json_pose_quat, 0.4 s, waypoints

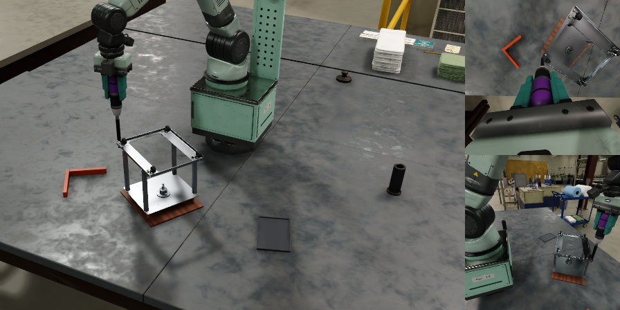R 455 -186 348, 0 0 -100, -21 98 0, 33. Camera 1627 648 1026, -79 -31 -53, -39 92 4
{"arm": {"position": [0.455, -0.186, 0.348], "rotation": [0.000, 0.103, -0.995, 0.000], "gripper": 0.033}}

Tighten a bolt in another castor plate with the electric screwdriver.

{"arm": {"position": [0.455, -0.186, 0.346], "gripper": 0.000}}
